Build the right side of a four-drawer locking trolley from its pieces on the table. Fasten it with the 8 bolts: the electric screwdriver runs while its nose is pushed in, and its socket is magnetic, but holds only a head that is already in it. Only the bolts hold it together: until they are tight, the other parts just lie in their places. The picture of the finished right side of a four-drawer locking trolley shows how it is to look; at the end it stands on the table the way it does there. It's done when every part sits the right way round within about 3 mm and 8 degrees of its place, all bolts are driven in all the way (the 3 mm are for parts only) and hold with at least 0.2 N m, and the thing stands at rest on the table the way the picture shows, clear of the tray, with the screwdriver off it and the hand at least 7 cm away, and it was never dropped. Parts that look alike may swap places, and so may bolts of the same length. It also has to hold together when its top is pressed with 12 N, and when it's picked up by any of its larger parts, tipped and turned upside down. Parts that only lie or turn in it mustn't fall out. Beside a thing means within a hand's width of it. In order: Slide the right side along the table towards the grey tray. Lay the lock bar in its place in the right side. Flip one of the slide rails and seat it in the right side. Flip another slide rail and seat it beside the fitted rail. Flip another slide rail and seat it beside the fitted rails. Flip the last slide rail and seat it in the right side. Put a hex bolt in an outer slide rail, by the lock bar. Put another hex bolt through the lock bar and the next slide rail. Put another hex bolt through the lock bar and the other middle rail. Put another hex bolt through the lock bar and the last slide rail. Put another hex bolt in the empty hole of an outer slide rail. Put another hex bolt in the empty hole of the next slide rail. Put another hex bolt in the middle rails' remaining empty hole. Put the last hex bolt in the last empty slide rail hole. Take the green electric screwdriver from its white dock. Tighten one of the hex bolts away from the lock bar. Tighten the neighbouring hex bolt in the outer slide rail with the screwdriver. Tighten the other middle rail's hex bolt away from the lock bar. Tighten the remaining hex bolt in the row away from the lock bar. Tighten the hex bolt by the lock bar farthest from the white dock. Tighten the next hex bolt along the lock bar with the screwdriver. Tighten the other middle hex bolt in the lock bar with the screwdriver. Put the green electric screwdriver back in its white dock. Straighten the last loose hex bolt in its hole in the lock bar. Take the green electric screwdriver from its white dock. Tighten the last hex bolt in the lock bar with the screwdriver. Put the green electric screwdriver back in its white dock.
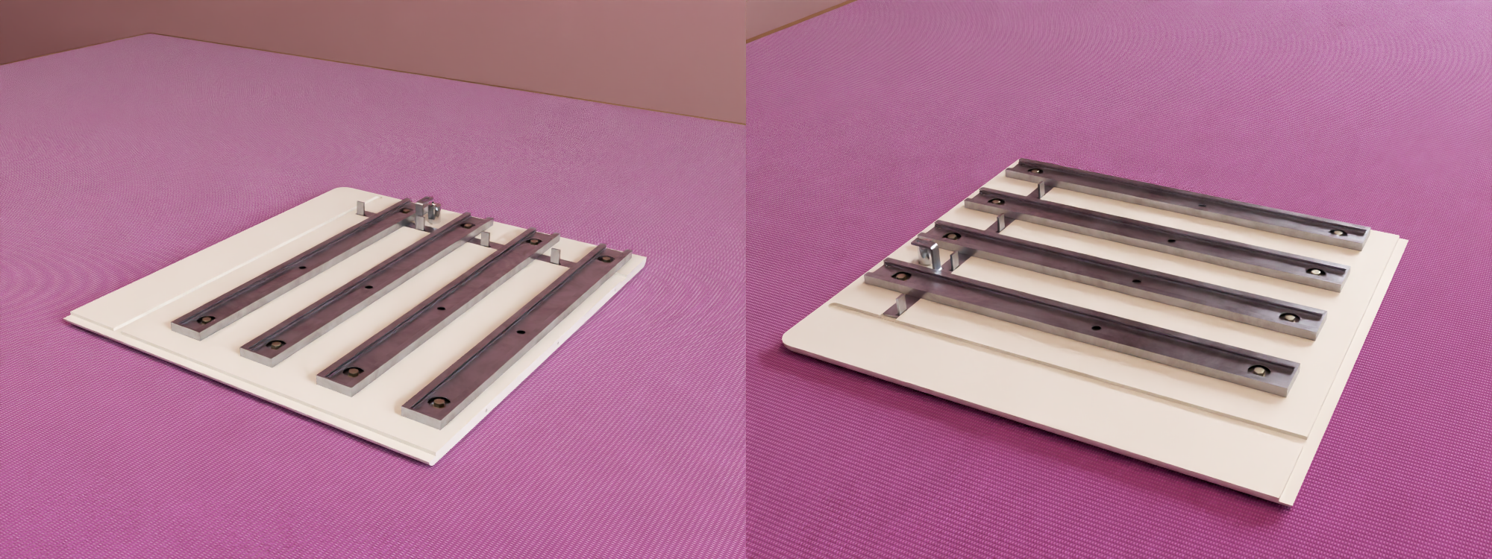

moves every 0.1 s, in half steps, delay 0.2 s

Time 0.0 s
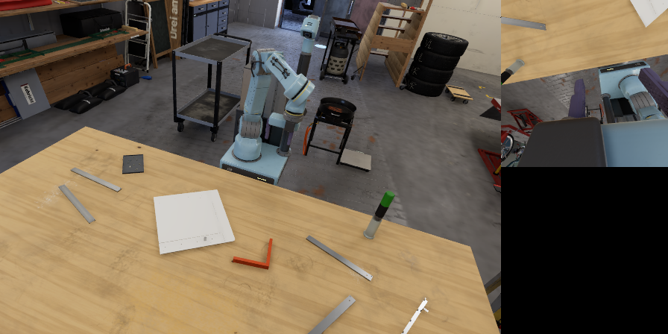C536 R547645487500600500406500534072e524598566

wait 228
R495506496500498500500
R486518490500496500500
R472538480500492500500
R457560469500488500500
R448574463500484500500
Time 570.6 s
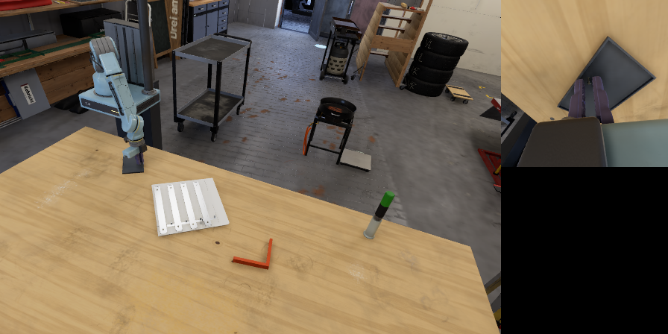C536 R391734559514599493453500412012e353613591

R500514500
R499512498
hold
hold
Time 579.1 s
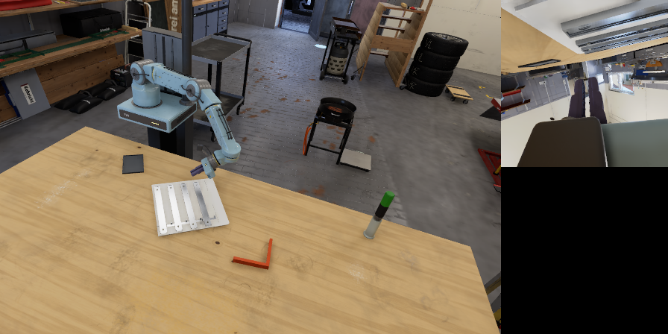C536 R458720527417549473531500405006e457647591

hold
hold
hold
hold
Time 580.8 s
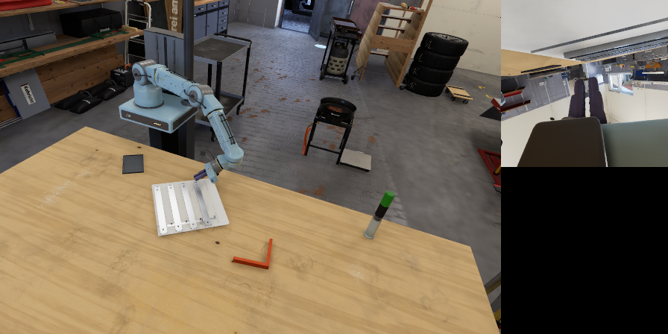C536 R460728527418549472532500405006e458656590

R500502500
hold
hold
hold
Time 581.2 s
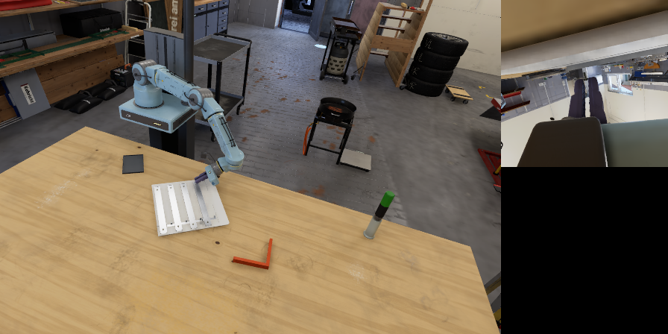C536 R461730527418550472532500405006e458657590

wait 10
R501504498
R501512498
R501514498
R501512498
R501506498
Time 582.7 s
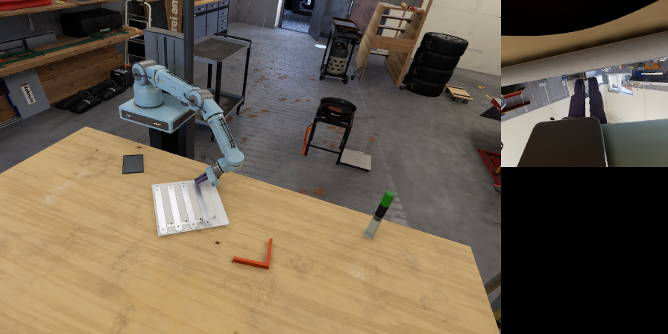C536 R461731527418549472532500405006e458659590

R500508500
hold
hold
R500500500
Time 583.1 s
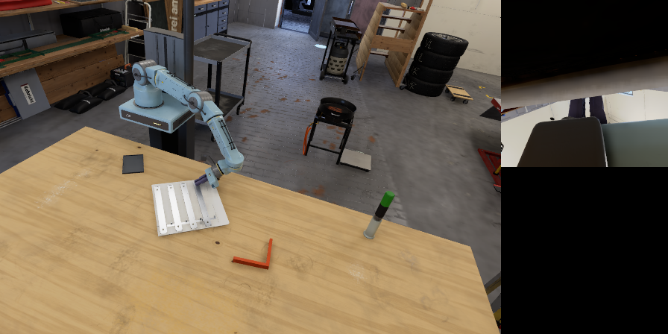C536 R461733526418549472532500405006e458661590

hold
hold
hold
R500504500
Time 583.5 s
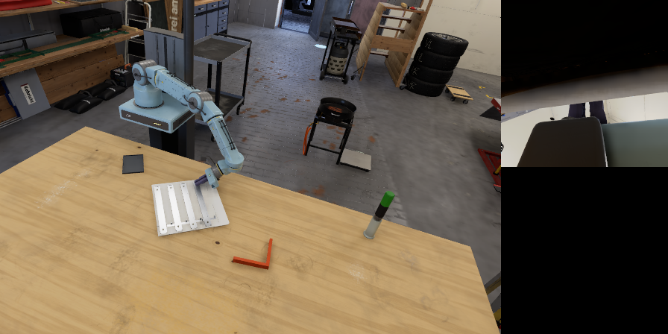C536 R461733526418550472532500405006e458661590

R500508500
R498508499
R497506497
R497504497
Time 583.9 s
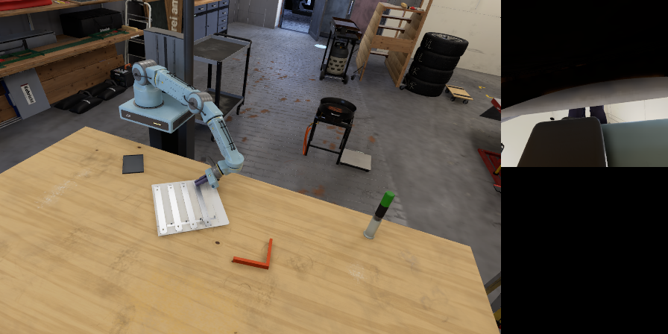C536 R461734526418549472532500405006e458662590

R497504495
R499502496
R501502496
R502502499
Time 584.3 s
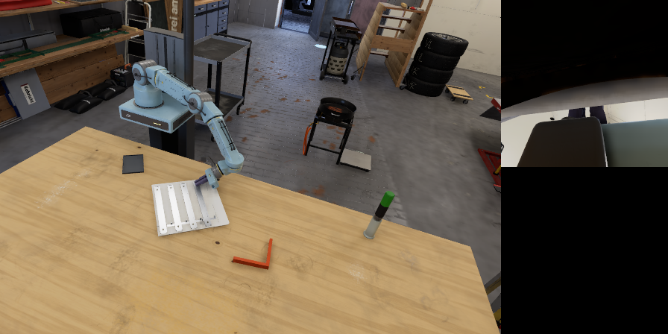C536 R461734526418550472532500405006e457662590

R502502501
R501502502
hold
R499502504
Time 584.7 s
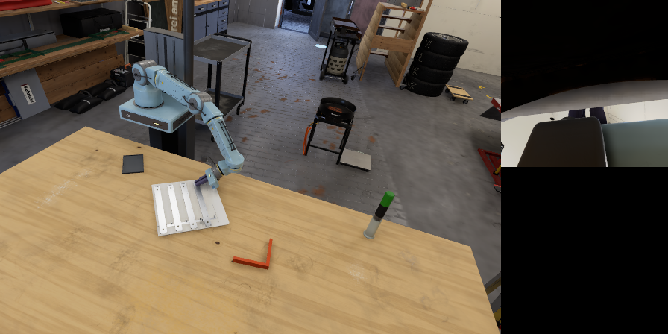C536 R461734526418549472532500405006e457663590

R497502503
hold
R496502501
R496504499
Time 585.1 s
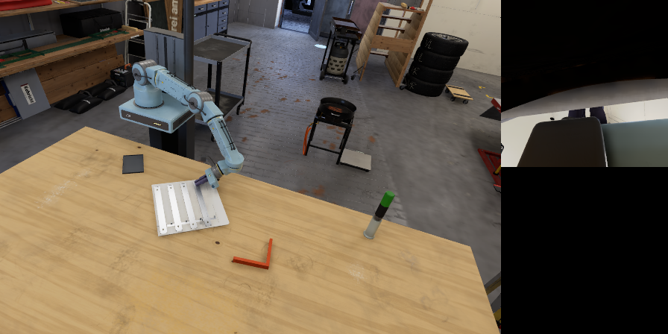C536 R461734526418549472532500405006e458662590

hold
R499502498
hold
R499504496
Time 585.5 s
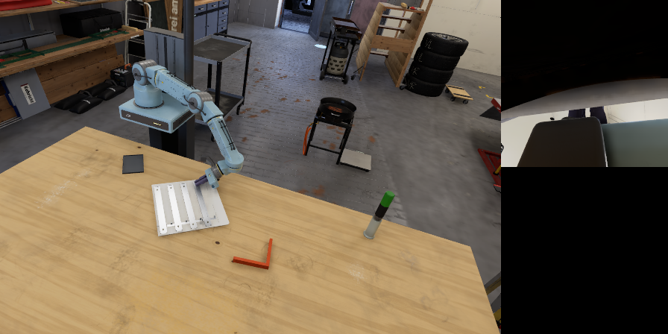C536 R461734526418550472532500405006e458662590

R501504498
R501502498
R498502499
hold
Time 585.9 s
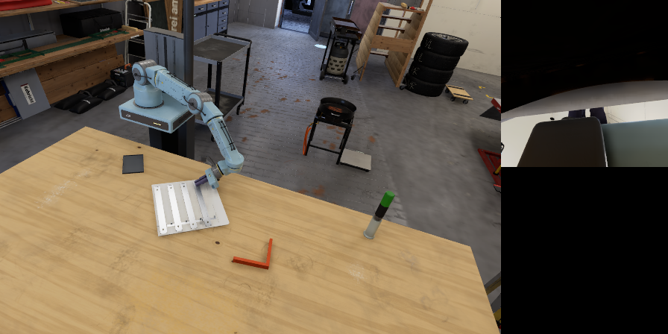C536 R461734526417549472532500405006e457663590

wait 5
R500502500
hold
hold
hold
hold
Re512506516
hold
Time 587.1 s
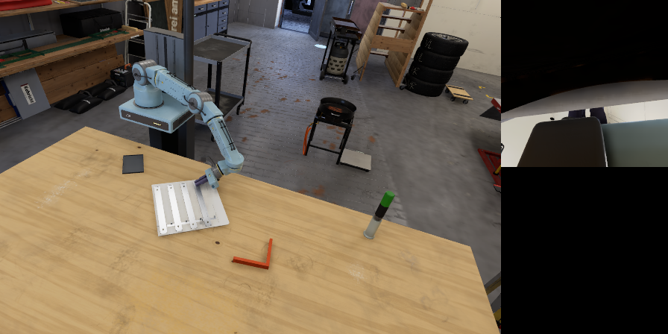C536 R461734526418549472532500405006e458662590

R500500500
hold
hold
R500500500500500500515
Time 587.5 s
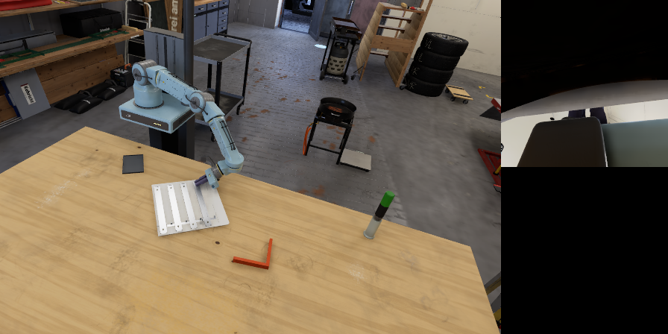C536 R461734526418549472532500405006e459663592

R500500500500500500503
hold
hold
hold
hold
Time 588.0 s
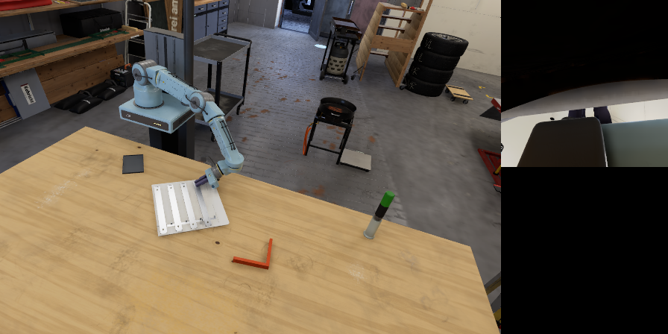C536 R461734526418549472532500405008e459663592

hold
hold
hold
R500500500500500500504
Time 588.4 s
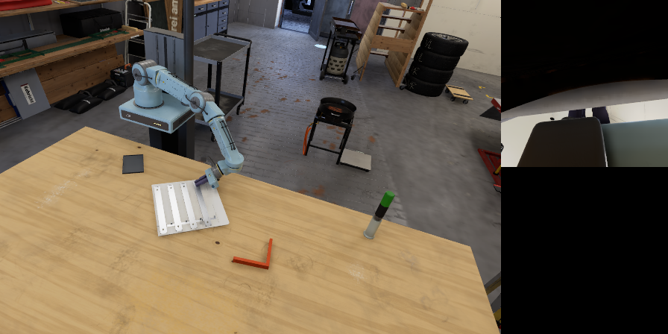C536 R461734526418549472532500405008e459663592

R499496502
R499490502
R499488502
R499488502
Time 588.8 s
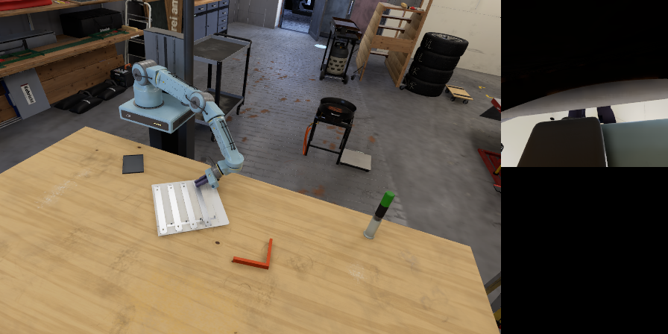C536 R461733527418549472532500405012e459661592

R505492504502500492500
R512496503505500483500
R516498502510500470500
R522498504516500459500
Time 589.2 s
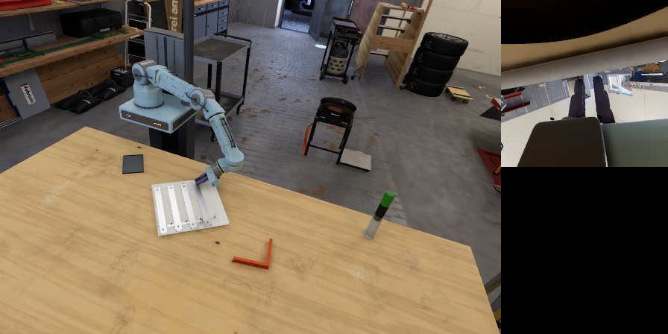C536 R462731527420553473532500405012e459656592

R528496506516500450500
R533498509517500447500
R535496510520500443500
R533494509519500445500
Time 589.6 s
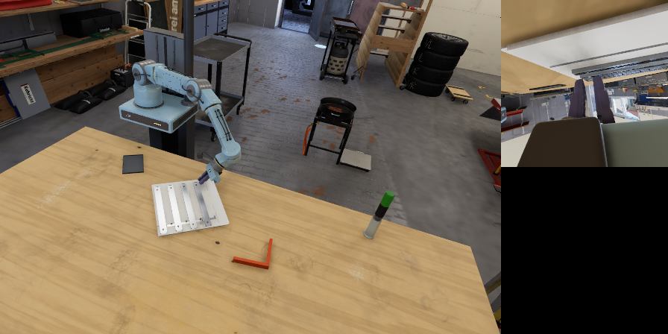C536 R467731528441578480532500405012e452639586

R531494509516502449500
R531494509515502452500
R524494504513500462500
R514496502509500475500
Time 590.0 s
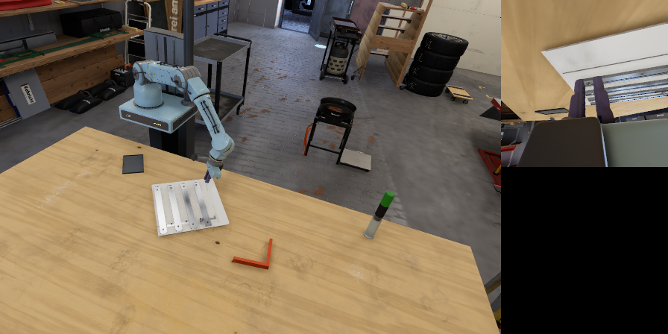C536 R475730531476597492532500405012e439627577

hold
hold
hold
hold
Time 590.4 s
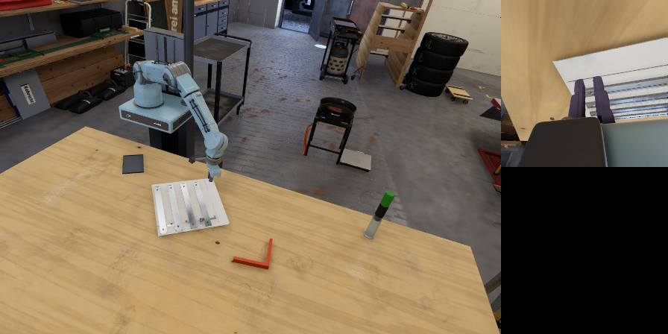C536 R477729531491600497532500405012e434626574

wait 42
R502492501
R502478501501504498500
R500464500500516500536
R499456496499536502500
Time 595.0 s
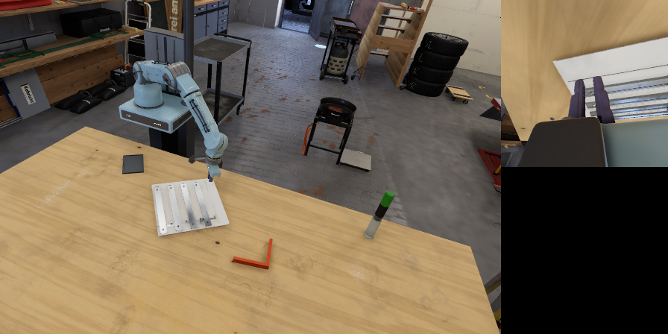C536 R478728531491600497531500405012e434625575

R502452492499552502500
R501452490499560502500
R501448490501562502500
R500450492501562502500
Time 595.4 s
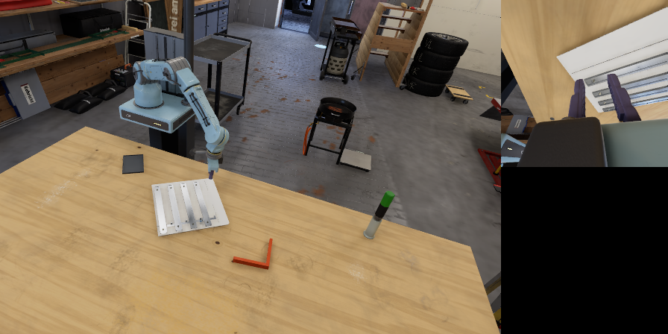C536 R478718530490600499501500400046e435620577

R503448490501562502500
R504448493501562502500
R504450493501562502500
R504448493501564502500
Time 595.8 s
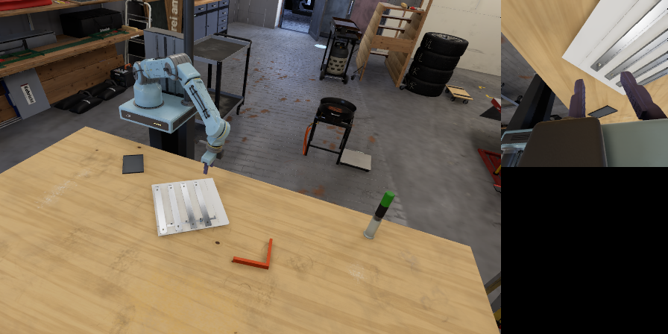C536 R478706528490599505455500411048e435617579

R504446493503564503500
R502448492503562503500
R503450490502562501500
R503448490502564501500
